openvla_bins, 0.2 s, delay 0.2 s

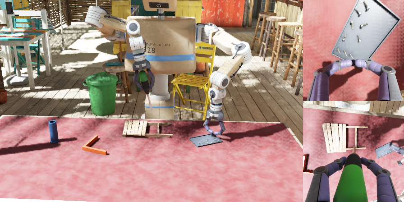R -29 -73 1689, 19 91 35, 98 -16 -12, 28, tips 0 -22 146, 0 22 146. L 330 177 1721, 0 93 37, -82 -22 53, 5, tips 0 11 130, 0 -10 131. Base. Camera 828, 0 -93 -37

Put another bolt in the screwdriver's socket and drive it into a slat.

128 128 128 128 128 128 26 128 128 128 128 128 128 128 131 129 128 126 127 10 128 128 128 128 128 128 128 128 128
